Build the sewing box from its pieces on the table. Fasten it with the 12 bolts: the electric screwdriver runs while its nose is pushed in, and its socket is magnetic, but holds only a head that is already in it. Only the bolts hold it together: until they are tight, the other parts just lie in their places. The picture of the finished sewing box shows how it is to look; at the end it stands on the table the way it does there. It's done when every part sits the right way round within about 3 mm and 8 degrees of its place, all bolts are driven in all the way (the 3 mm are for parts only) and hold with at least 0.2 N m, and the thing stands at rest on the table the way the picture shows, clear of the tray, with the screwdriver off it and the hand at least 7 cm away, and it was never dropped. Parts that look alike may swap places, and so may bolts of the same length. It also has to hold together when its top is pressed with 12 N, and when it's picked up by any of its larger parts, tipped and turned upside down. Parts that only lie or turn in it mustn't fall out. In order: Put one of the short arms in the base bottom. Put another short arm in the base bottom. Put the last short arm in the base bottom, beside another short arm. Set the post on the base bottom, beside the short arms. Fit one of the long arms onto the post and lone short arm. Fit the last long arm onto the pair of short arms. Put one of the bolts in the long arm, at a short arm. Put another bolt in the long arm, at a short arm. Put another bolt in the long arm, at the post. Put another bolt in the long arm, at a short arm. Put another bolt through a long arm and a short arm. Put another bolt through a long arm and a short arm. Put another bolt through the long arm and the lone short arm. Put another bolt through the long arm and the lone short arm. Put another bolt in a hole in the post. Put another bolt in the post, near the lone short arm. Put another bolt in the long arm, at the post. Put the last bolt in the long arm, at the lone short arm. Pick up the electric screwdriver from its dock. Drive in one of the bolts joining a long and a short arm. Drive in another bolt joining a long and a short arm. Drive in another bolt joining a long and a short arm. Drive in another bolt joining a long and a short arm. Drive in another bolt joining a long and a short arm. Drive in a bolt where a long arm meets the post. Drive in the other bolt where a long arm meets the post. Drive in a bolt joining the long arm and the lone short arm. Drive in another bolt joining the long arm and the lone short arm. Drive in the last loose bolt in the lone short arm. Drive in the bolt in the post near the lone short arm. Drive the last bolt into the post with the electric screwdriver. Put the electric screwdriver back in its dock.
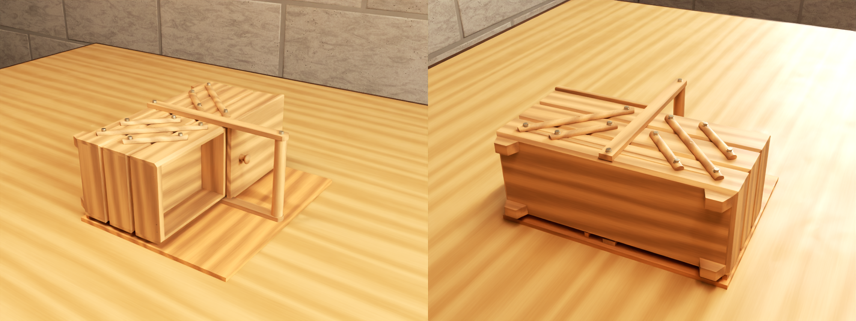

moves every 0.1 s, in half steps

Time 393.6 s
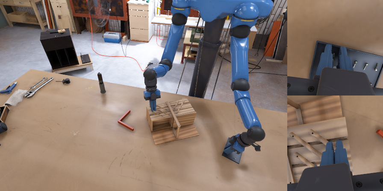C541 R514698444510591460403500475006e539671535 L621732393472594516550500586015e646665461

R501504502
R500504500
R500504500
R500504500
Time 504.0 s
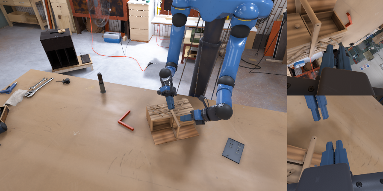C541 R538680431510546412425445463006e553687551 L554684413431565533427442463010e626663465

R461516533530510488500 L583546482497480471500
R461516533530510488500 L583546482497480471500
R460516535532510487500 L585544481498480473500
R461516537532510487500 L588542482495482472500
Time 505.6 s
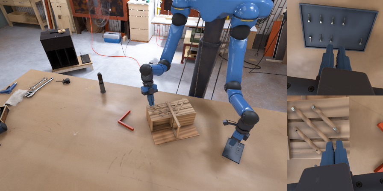C541 R512696455516591461407500463006e537676541 L630724399496600500437498422010e645679476

L525536497498494490500
L507530497
L501518497
L500504500500500500500
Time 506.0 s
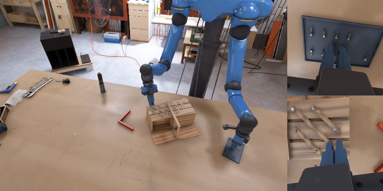C541 R512696455516591460407500463006e538676541 L634730398500600500439500421010e646679476

L500498500
hold
hold
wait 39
R500502500 L500504500
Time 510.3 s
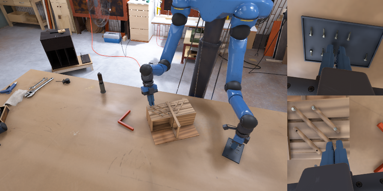C541 R512696455516591460407500463006e538676541 L634730398500600500439500421010e646679476

R500506500 L500512500
R500508500 L502516499
R500506500 L502514499
R499504498 L500508500
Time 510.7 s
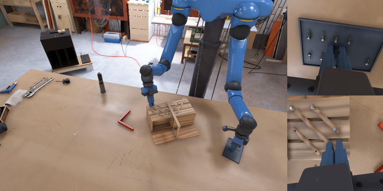C541 R512698455516591460407500463006e538676542 L634733398500600500439500421010e646679476

R499504498
R502504499
R503506501
L500502500500500500490
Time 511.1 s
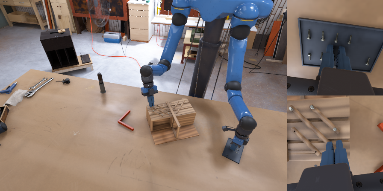C541 R512698454515590460407499463006e538676542 L634733398500600500439500421010e646679476

hold
hold
R500506500
hold
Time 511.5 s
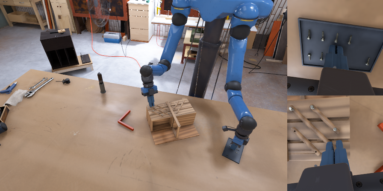C541 R512698454515590460407499463006e538676542 L634733398500600500439500421002e646679476

hold
hold
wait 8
L500500500
R500502500 L500488500
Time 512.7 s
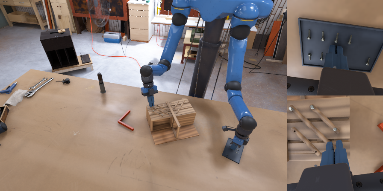C541 R512698454515590460407499463006e538676542 L634733398500600500439500421002e646679476

R501496502 L500472500
R501492502 L500464500
R500490500 L499468503
R500492500 L499480503
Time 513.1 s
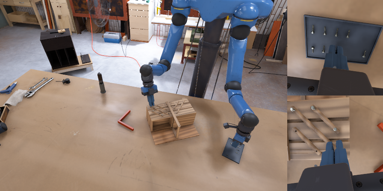C541 R512697454516591460407500463006e538676541 L634727398500600500439500421002e646679476

hold
hold
hold
hold
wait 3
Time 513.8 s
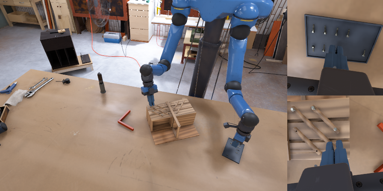C541 R512697454516591460407500463006e538676541 L634726398500600500439500421002e646679476

hold
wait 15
R501502502497500499500
hold
R500502500495500498500
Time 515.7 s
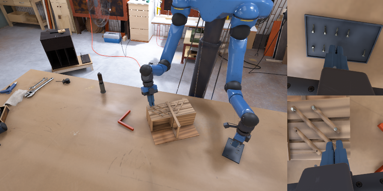C541 R512697455516590459407500463006e538676542 L634726398500600500439500421002e646679476

R500502500
R500504500497500499500
R500504500
R500506500
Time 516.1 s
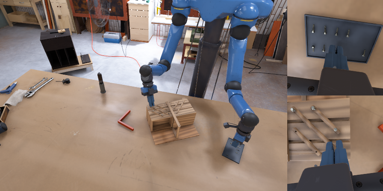C541 R512698454517589457407500463006e538677543 L634726398500600500439500421002e646679476

hold
R500504500
R501504502
hold
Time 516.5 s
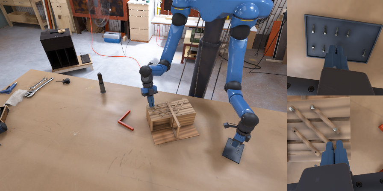C541 R512699454517589457407500463006e538677543 L634726398500600500439500421002e646679476

R500500500
hold
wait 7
R499500503
R500502504
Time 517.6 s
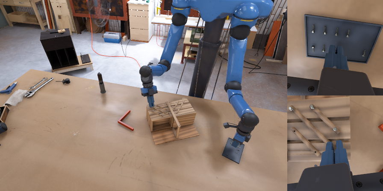C541 R512699455517589457407500463006e538677543 L634726398500600500439500421002e646679476

R501504502
hold
R500502500
R501502502
R501504502
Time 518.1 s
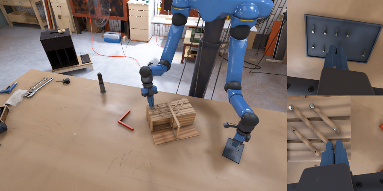C541 R512700455517589457407500463006e538678544 L634726398500600500439500421002e646679476

hold
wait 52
R500504500500500500514
R500504500500500500504
R500496500 L494496500501500502500
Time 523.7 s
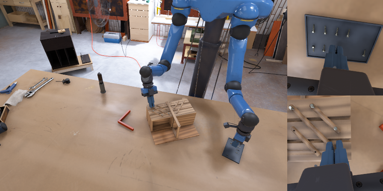C541 R512700455517589457407499463006e538678544 L634726398500600500439500421002e646679476

R500480500 L478490504505500507500
R509464490498498501497 L456480509508500514500
R526460474493490499500 L434470512511502522500
R546464460488482496500 L420462515516504528500
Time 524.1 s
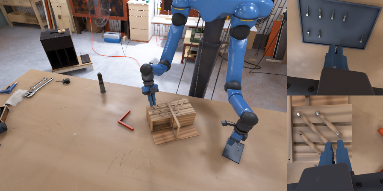C541 R515694452519588455409499460010e538676542 L624722400490599505439498421002e644677474

R564468444483476496500 L409460515516504530500
R573472434481474497500 L405460516517502532500
R576468433481472497500 L404460519517502532500
R579466434479472496500 L404460519517504532500
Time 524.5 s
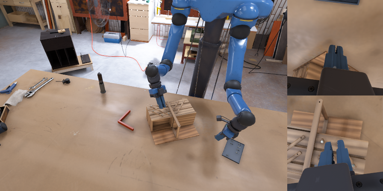C541 R530687439530581449418495443011e541672535 L604714403468593518438493422002e640672469

R579464434479472496500 L404458519517504532500
R576466433479472496500 L405456516517502532500
R576466431479472496500 L406454514517502532500
R568474438481476495500 L409454515517502532500
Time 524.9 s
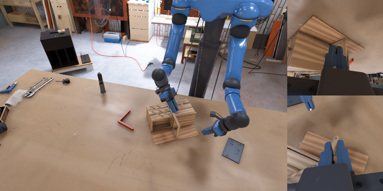C541 R547680423544571446432487428011e544664527 L583704407448580530438489422002e635667465

R553490451486482497500 L412454516517502532500
R535508464490488497500 L414454517516502530500
R520520479 L419454518516502528500
R509520490497498499500 L430462513512502525500
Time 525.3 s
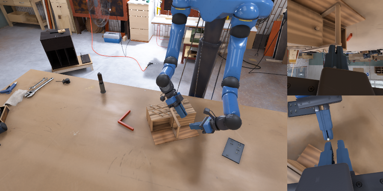C541 R556681415551566445439483423011e547659522 L564694410432562540440485422002e630661462

R503510497 L450474509509502518500
L472486505506500510500
hold
L498498501
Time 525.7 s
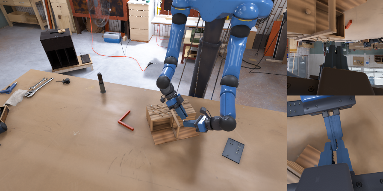C541 R556682414552566445439483422011e547659522 L556691411427553543441483421002e627657460

hold
hold
hold
hold
R500500500
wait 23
R501504497
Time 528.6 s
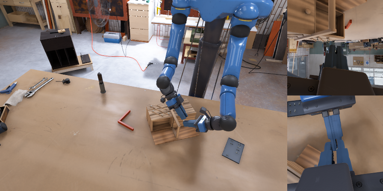C541 R556682414552566445439483422011e547659522 L556691411427554543441483421002e627657460

R501510491
R503512490
R503510492
R501506497
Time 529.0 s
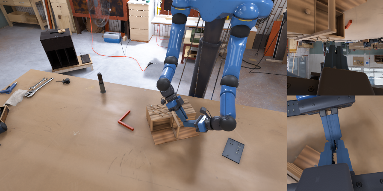C541 R557685412552566445439483422011e547657521 L556691411427554543441483421002e627657460

R500500500
R500500500500500500489
hold
hold
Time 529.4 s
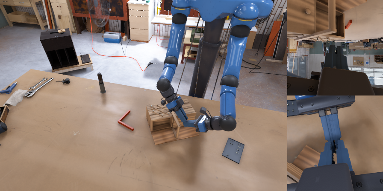C541 R557685412552566445439483422011e547657521 L556691411427554543441483421002e627657460

hold
hold
hold
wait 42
L501500502498500501514
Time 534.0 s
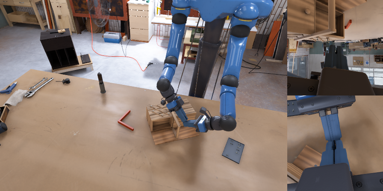C541 R557685412552566445439483422006e547657521 L556691411427554543441483421002e627657460

L501500502498500501508
hold
hold
hold
hold
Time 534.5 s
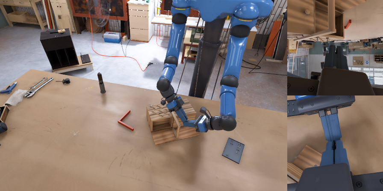C541 R557685412552566445439483422006e547657521 L556691411427554543441482421002e627658461

hold
hold
R498496505 L505496496
R494488511503502501500 L519494488
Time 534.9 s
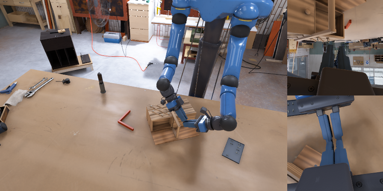C541 R556685413552566445439483422006e547657521 L557691411427554543441482421010e627658460

R486486523505506502500 L537498479499500496500
R479498539512512504500 L556512473492500490500
R472510554517518506500 L570532470485500484500
R464516566522522506500 L576554474482498477500
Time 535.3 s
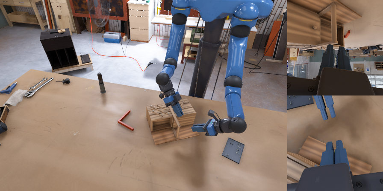C541 R551685422543573447431488428006e547664526 L570696405433563538439482422010e632657458

R460520572524524506500 L578566479480498471500
R461522574525524507500 L580570485479498470500
R461520574525524507500 L582564489479496470500
R461518574526524507500 L586558489479496470500
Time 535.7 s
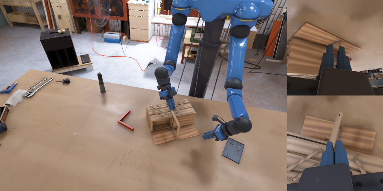C541 R541689439530584454419496441006e547672533 L588710402448582526437484424010e637665463

R465520568525522507500 L591552489480496467500
R472524554519518505500 L592546493482496466500
R481528538512512504500 L593542495483496468500
R490530519507506501500 L595534496485496467500
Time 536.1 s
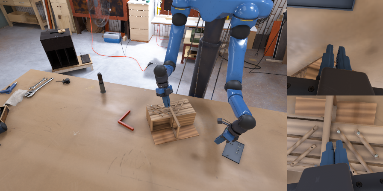C541 R536694449521590461413500451006e547677538 L609720400470594512437490423010e642673470

R498524505 L599528499486494465500
R501512502 L603522504487494467500
L596520509487494468500
L580520511489494472500
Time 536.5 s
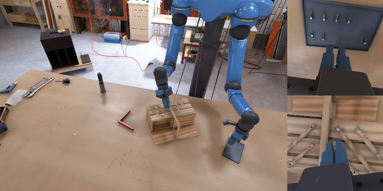C541 R536697449521590462413500451006e547678539 L631725401493600502439497421010e646680477

L558524509494496479500
R500500500 L530528505
L510526503
L501516502499500498500
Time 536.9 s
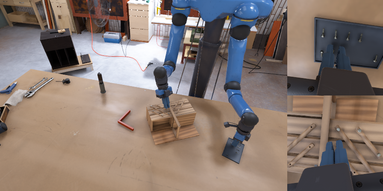C541 R536697449521590462413500451006e547678539 L637731403500600500439500420010e647682480

hold
L500498500
hold
hold
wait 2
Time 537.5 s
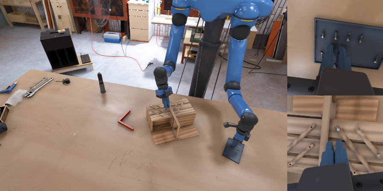C541 R536697449521590462413500451006e547678539 L637731403501600500439500420010e647683481

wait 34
R500502500 L501504502
R500504500 L501510502
R500506500 L503512501
R500504500 L503510501
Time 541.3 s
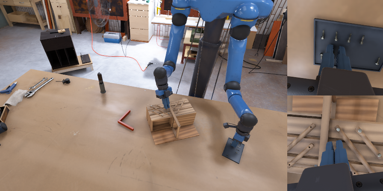C541 R536698449521590462413500451006e547678540 L637733403501600500439500420010e647683481

R500504500 L501506502
hold
R501502502
R501504502 L500500500500500500490
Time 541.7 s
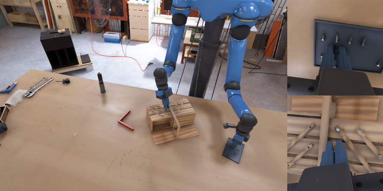C541 R536698449521590462413500451006e548678540 L637733403501600500439500420010e648683481

hold
hold
hold
hold
hold
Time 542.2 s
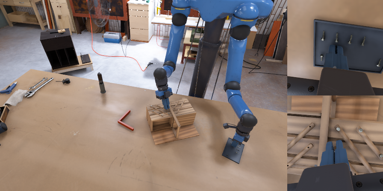C541 R536699449521590462413500451006e548678540 L637733403501600500439500420002e648683481

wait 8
L500496500
R500502500 L500482500
R500504500 L502468499
R500504500 L501466502
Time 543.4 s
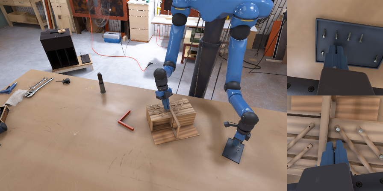C541 R536700449521590462413500451006e548678540 L637729403501600500439500420002e648683481

R500502500 L501470502
R500502500 L500484500
R500502500
R498502501 L500500500
R498504501
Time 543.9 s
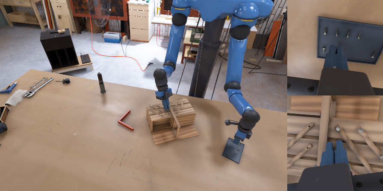C541 R536700449522590462413500451006e548678540 L637726403501600500439500420002e647682480

hold
hold
hold
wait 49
R498504501501500502515
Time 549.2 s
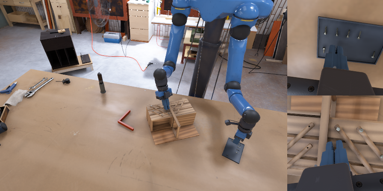C541 R536700449522590462413500451006e548678540 L637726403501600500439500420002e647682480

R498504501501500502504
R498498501 L496498500501500502500
R500484500 L481494495502502506500
R504466494497498499490 L462490487502504510500
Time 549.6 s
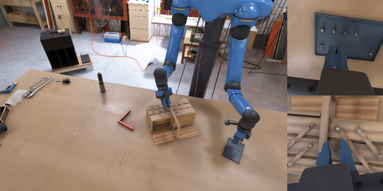C541 R536698449521590462413500451012e548678540 L634725402498600501439499421002e647682479

R511462480492496497500 L439484482504504516500
R520462464484492493500 L420478478506506521500
R530468447477488492500 L411468477507508523500
R537470436474486489500 L409458483508508525500
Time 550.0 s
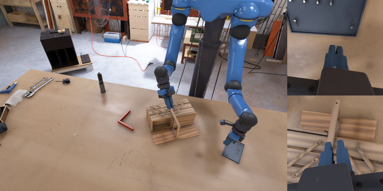C541 R541690440529583452417497445011e547675537 L616720397483598506435493424002e643675472

R540470434471486488500 L411454488510506524500
R540468434470486489500 L413452492510506524500
R541468436470484489500 L414452496510506524500
R540466439471484488500 L416450499512506523500
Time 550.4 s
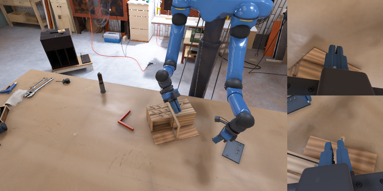C541 R550683425542568440423492437011e547671532 L597709396466593515434487426002e638666464

R541466441471486488500 L416446501512506523500
R541466441470486489500 L418444505512506523500
R541468441470486489500 L422442510513506523500
R538472444474486489500 L425440513513506521500
